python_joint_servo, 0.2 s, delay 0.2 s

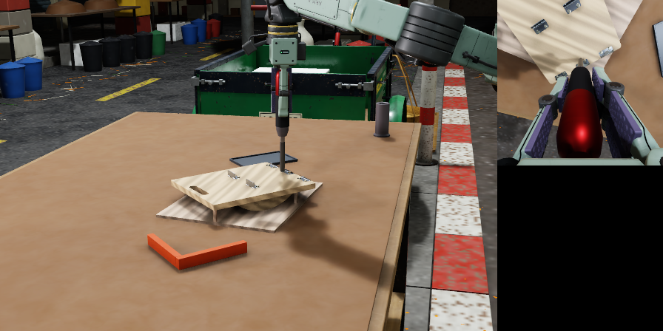R joints -63 105 77 98 74 100 -56, 716 102 193, 1 0 -100, 31 -95 0, 29. Torso joints 610. Base. Camera 386 1511 483, 27 -92 -28, -96 -27 -2
arm.servo_j([-1.097, 1.825, 1.350, 1.710, 1.294, 1.737, -0.976])
arm.gripper.move(0.029)
torso.move(0.610)
base.move(0.000, 0.000, 0.000)

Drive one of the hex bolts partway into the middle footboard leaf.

arm.servo_j([-1.099, 1.821, 1.354, 1.714, 1.298, 1.732, -0.977])
arm.gripper.move(0.015)
